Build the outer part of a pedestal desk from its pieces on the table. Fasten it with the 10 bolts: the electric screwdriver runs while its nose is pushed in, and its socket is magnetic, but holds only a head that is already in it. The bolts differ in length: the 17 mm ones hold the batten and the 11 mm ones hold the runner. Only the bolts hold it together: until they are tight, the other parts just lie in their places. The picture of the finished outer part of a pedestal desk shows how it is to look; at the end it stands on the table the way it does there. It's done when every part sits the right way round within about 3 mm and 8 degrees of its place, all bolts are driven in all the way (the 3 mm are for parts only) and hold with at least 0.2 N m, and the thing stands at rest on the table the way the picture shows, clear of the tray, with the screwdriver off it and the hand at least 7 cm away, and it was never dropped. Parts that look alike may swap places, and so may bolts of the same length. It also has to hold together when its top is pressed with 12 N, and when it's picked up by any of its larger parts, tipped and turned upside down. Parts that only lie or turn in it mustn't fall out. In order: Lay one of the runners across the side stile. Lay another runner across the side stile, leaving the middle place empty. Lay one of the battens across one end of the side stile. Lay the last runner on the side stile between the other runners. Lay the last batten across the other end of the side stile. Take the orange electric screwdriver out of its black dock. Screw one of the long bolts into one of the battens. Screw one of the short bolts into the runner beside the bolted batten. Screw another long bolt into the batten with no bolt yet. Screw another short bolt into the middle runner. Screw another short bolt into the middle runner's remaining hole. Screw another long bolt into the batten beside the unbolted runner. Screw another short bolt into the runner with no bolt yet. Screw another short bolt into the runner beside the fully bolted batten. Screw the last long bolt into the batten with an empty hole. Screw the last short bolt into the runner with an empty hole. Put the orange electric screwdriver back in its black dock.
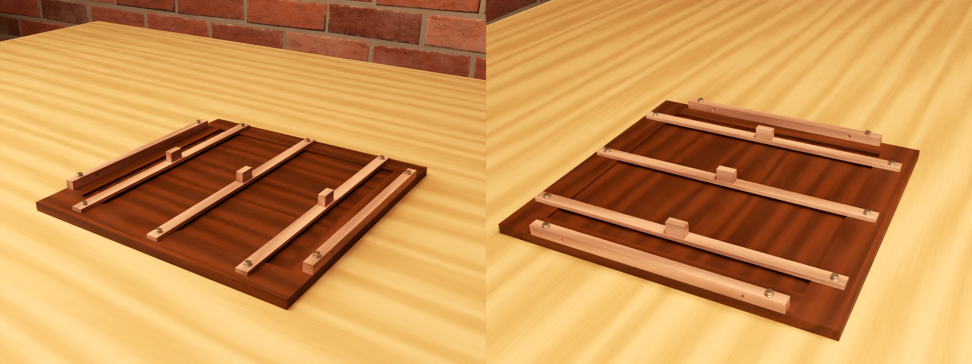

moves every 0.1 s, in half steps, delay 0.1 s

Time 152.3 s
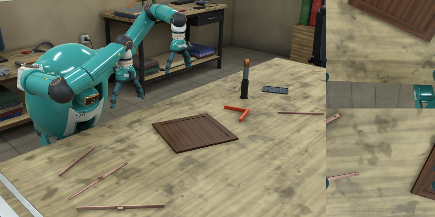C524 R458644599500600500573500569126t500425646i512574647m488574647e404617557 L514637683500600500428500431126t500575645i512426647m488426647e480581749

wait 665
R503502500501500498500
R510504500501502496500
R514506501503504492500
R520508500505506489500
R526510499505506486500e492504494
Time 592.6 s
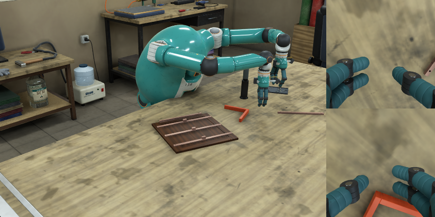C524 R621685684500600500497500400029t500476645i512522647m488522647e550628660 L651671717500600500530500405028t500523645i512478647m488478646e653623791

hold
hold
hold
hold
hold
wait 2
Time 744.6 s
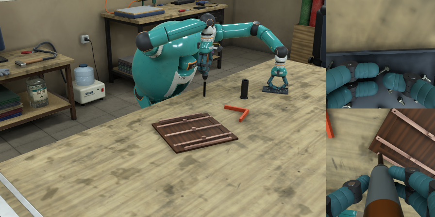C524 R546637673500600500445500417021t500480645i512517646m488519646e475599664 L668701770500600500591500458004t500511629i512490630m488490630e644623838

Lt500496498i500503499m500502499
Rm500488496 Lm500503499
Lt500496498i500504499m500504499
Lt500497499i500503499m500503499
L502502501t500497499m500503499
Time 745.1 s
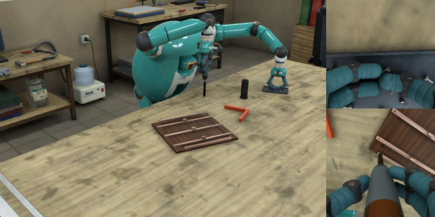C524 R546637673500600500445500417021t500480645i512517646m488519646e475599664 L667702770500600500591500458000t500507627i512493629m488493629e644623838

L502504501t500499500m500501500
Li500500501m500500501
Lt500500501
hold
hold
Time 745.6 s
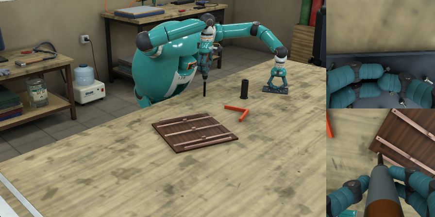C524 R546637673500600500445500417021t500480645i512517646m488519646e475599664 L667702770500600500591500458000t500506627i512495628m488495628e644623838

Li500501501m500500501
hold
Rm500487495
Lt500499500
hold
Lm500501500
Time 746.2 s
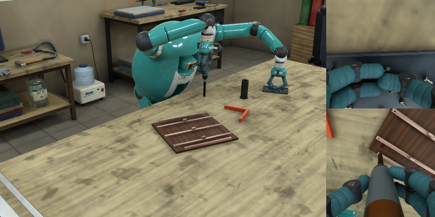C524 R546637673500600500445500417021t500480645i512517646m488519646e475599664 L667702770500600500591500458000t500506628i512495629m488495629e644623838

Le499542509
hold
Li500501500m500501500
hold
hold
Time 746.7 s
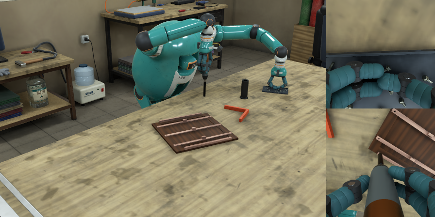C524 R546637673500600500445500417021t500480645i512517646m488519646e475599664 L667702770500600500591500458000t500506628i512495629m488495629e644628839

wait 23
L502500501
R502498501 L502492501
R503496502501502498500 L498478499499502502500
R506494502 L494458495498506503500
R509492501500504497500 L485450487494516505500
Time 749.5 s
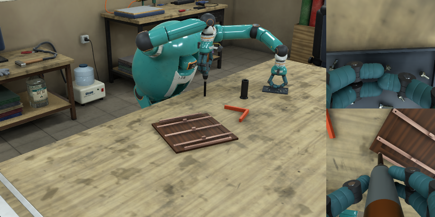C524 R547637673500600501444501417021t500480645i512517646m488519646e475599664 L667698770499600500590501457000t500506628i512495629m488495629e644627839

R514490505501504496500 L473454468486534509500
R515490506501506496500 L464460454481548516500
R520488507501508496500 L459470448478552516500
R524486508502508494500 L456476446475554517500
R526484512502508494500 L456478446474556516500
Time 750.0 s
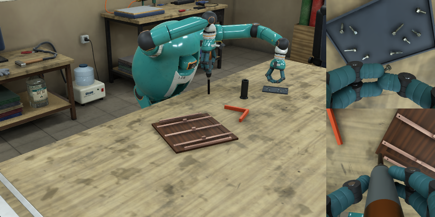C524 R551635675504600501440503420021t500480645i512517646m488519646e478598664 L658687759485598487568501427000t500506628i512495629m488495629e644626838

R528482513503510492500 L457480444472556514500
R533482512503512492500 L458480445469554512500
R538482513503512492500 L457478447465552511500
R537480514503512492500 L457478447463552510500
R537482514504512491500 L457480444463550507500
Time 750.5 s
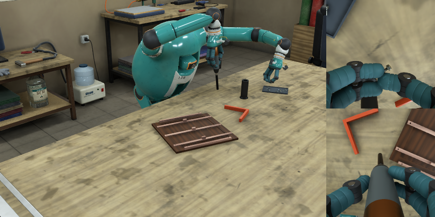C524 R561630678511599503432510427021t500480645i512517646m488519646e484597665 L645681744463589473524481405000t500506628i512495629m488495629e645631831

R538484513504512491500 L458482442461548506500
R538486513503512492500 L458484442456546505500
R538486513503512492500 L457486444455546504500e498530469
R538486513504512491500e520492507 L457488444453544503500
R536486511504512491500 L455490443452540502500
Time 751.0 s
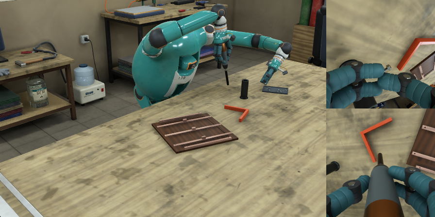C524 R571627681519598505425518436021t500480645i512517646m488519646e491596666 L633676728443573462484445418000t500506628i512495629m488495629e645639822

R535488513504512491500 L455494443448538500500
R538494513506510492500 L456500446447534498500
R536494511505510494500 L453502446445532497500
R535496510505510494500 L452502448445530497500
R530500510503510492500 L450500446444528496500
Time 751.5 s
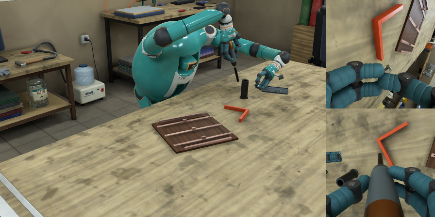C524 R582624685527596507421526445021t500480645i512517646m488519646e497595667 L620675712429552453462415463000t500506628i512495629m488495629e641652812

R523506509502508494500 L452498443442524495500
R516510509502506497500 L453498442440522494500
R511514505 L455500443440520494500
R506516502501502498500 L458500445442518495500
R503514502 L464500454451514496500
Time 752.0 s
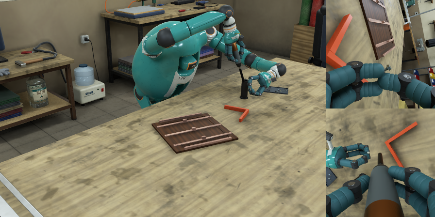C524 R587627687531595507419530450021t500480645i512517646m488519646e500596668 L606674697419527448457412522000t500505628i512495629m488495629e633665799

R502508501 L471500464462510497500
R499504502 L482498477475506497500
R499502502 L489498487485504497500
hold
L498500499
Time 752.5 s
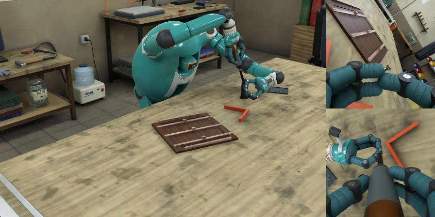C524 R587629687532595507419531450021t500480645i512517646m488519646e500597667 L601673689415515449458423547000t500505628i512495629m488495629e625670790

hold
hold
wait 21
Lt500500501m500500501
hold
hold
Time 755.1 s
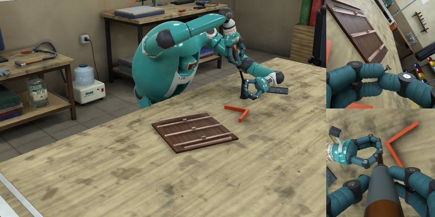C524 R587629687532595507419531450021t500480645i512517646m488519646e500597667 L601673689416515449457423547000t500506628i512495630m488495630e625670790

hold
hold
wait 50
R500500500499498502500
R504500498498494503500
R511500498498490506500
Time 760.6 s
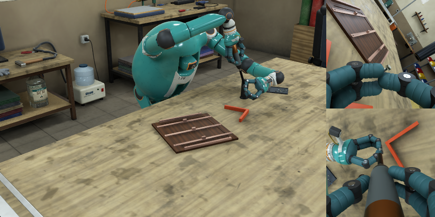C524 R587629687531595507419530450021t500480645i512517646m488519646e500597667 L601673689416515449457423547000t500506629i512495630m488495630e625670790

R521504498497482510500
R530508497497474515500
R534508497495470516500 L500500500499500502500
R531506498494470515500
R523504499495476511500 L500500500
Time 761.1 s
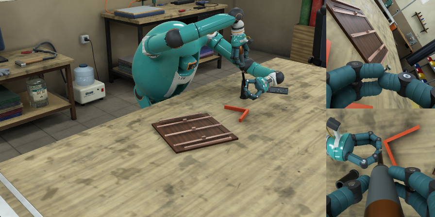C524 R593631686519598510427520434021t500480645i512517646m488519646e512598671 L601673689416515449458423547000t500506629i512495630m488495630e625670790

R514502498498486506500
hold
R500498500499498502500 L500500500
hold
R500498500
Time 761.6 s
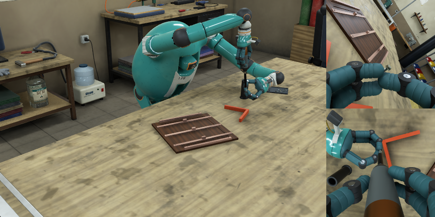C524 R596632685511599509435515425021t500480645i512517646m488519646e519598675 L601673689415514448458423548000t500506629i512495630m488495630e625670790

hold
hold
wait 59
L496496502
L491490506
L492490504
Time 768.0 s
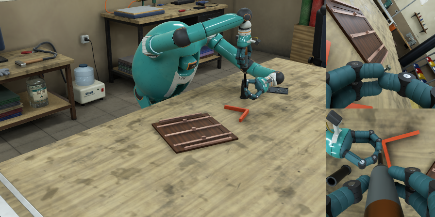C524 R596632685511599509435514425021t500480645i512517646m488519646e519598675 L600673689415514449458423548000t500506629i512495630m488495630e625670790

L498490499
L501492498
L500494500
L499496502
L500496500
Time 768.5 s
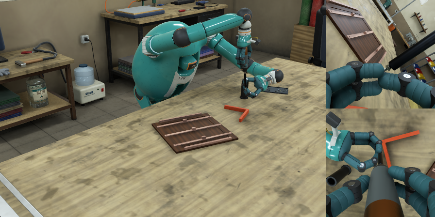C524 R596632685511599509435514425021t500480645i512517646m488519646e519598675 L599671690415514449458423548000t500506629i512495630m488495630e626670791

L502496501
L500496503
L498498503
L494500501i500501500
L495500496
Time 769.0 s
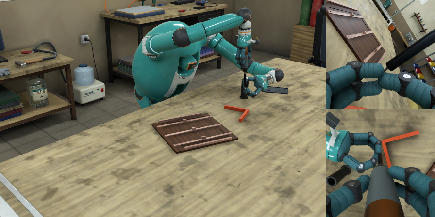C524 R596632685511599509435514425021t500480645i512517646m488519646e519597675 L599670690415514448458423548000t500506629i512495630m488495630e626670791

L499500494
L502500497
L504500501
L503498502
L502498504
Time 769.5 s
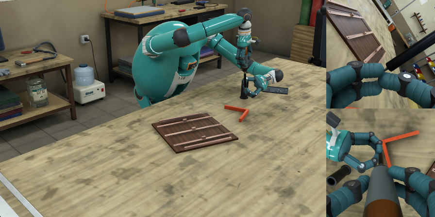C524 R596632685511599509435514425021t500480645i512517646m488519646e519597675 L599670689415514449458423548000t500506629i512495630m488495630e626670790

L499498502
L497498500
hold
hold
L502504501
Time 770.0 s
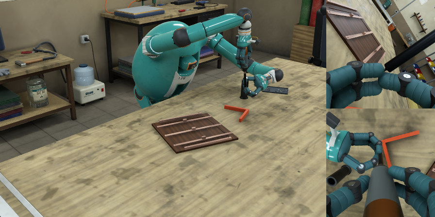C524 R596632685511599509435514425021t500480645i512517646m488519646e519597675 L599669690415514449458423548000t500506629i512495630m488495630e626670791

L502508501
L500512503
L500516503
L500518503
L500518500
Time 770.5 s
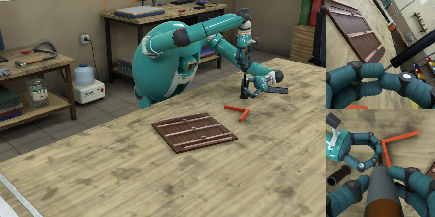C524 R596632685511599509435514425021t500480645i512517646m488519646e519598675 L600672690415514448458423548000t500506629i512495630m488495630e626671791

L502512497
L500500500
hold
hold
hold
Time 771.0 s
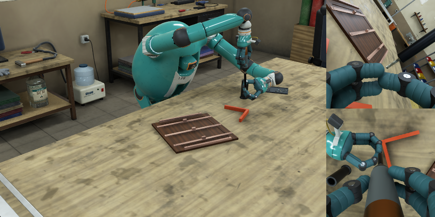C524 R596632685511599509435514425021t500480645i512517646m488519646e519598675 L599674690415514449458423548000t500506629i512496630m488495630e625671791

hold
hold
hold
hold
hold
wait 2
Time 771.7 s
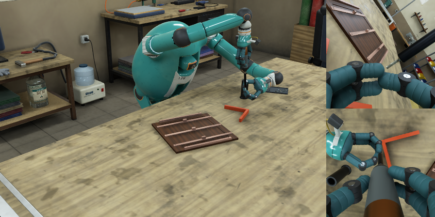C524 R596632685511599509435514425021t500480645i512517646m488519646e519598675 L600674690415514449458423548000t500506629i512496630m488495630e625671791

hold
hold
hold
hold
hold
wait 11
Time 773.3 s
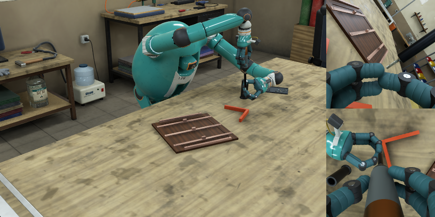C524 R596632685511599509435514425021t500480645i512517646m488519646e519598675 L600674690415514449458423548000t500506629i512496630m488495630e625671791

hold
hold
hold
hold
hold
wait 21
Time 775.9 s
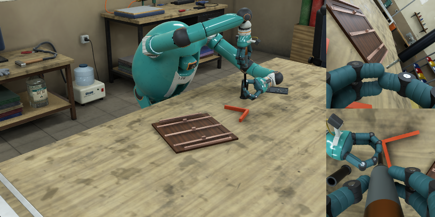C524 R596632685511599509435514425021t500480645i512517646m488519646e519598675 L600674690415514449458423548000t500506629i512496630m488495630e625671791

hold
hold
hold
hold
hold
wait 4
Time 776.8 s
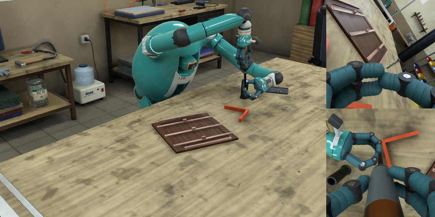C524 R596632685511599509435514425021t500480645i512517646m488519646e519598675 L600674690415514449458423548000t500506629i512496630m488495630e625671791

hold
hold
hold
hold
hold
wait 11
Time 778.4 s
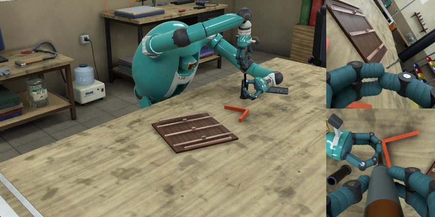C524 R596632685511599509435514425021t500480645i512517646m488519646e519598675 L600674690415514449458423548000t500506629i512496630m488495630e625671791

hold
hold
hold
hold
hold
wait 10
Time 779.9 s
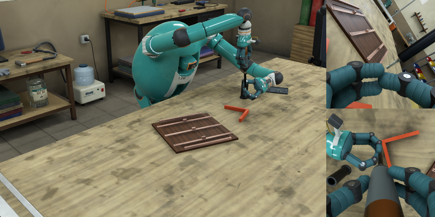C524 R596632685511599509435514425021t500480645i512517646m488519646e519598675 L600674690415514449458423548000t500506629i512496630m488495630e625671791

hold
hold
hold
hold
hold
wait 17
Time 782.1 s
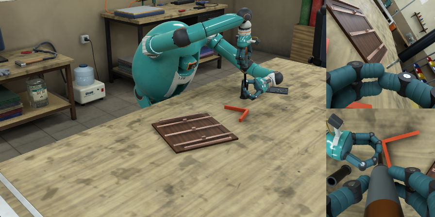C524 R596632685511599509435514425021t500480645i512517646m488519646e519598675 L600674690415514449458423548000t500506629i512496630m488495630e625671791

hold
hold
hold
hold
hold
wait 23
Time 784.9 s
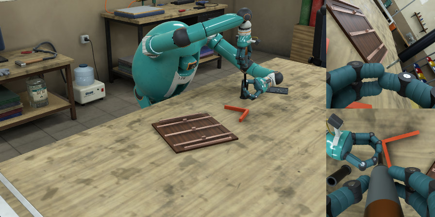C524 R596632685511599509435514425021t500480645i512517646m488519646e519598675 L600674690415514449458423548000t500506629i512496630m488495630e625671791

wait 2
R500496500 L503500502
R500492500 L513502507
R493486500 L526502519502500497500
R481484499499500502500 L538502533505500489500
R467490494 L548500547510502480500
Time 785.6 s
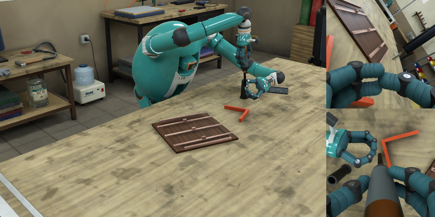C524 R595630685511599509435514425021t500480645i512517646m488519646e519597675 L604674693416517449456423547000t500506629i512496630m488495630e626671792

R453498490498500503500 L559496558513502472500
R441506487496500505500 L566494565516502467500
R432508488496500505500 L567494571519504464500
R428512490496500505500 L564494571519504464500
R428512490496500505500 L564496571519502464500
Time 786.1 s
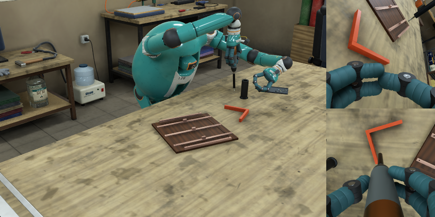C524 R580631683508599506435510425021t500480645i512517646m488519646e507597670 L621674710424547455436433538000t500506629i512496630m488495630e636660804

R430514491496500505500 L563504573519502464500
R433520491496500505500 L562510575519504464500
R434524492498500506500 L560514573519504464500
R436524493498500506500 L562512572519504464500t500502500i500498500m500499500
R437526491496500505500 L562514572520504465500t500504500i500496500m500497500
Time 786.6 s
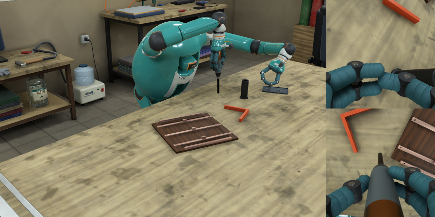C524 R561637680504600503434505425021t500480645i512517646m488519646e490599664 L639677731445576467417453529000t500506629i512496630m488495630e643648817

R437530491496500505500e442504495 L560516571520504465500t500504500i500495500m500496500
R438532490496500505500 L560522571521506464500
R441530489496500505500 L561526569521504464500
R453534490496500505500 L561530569520504465500t500501500
R467538494 L561524569520504465500m500499500
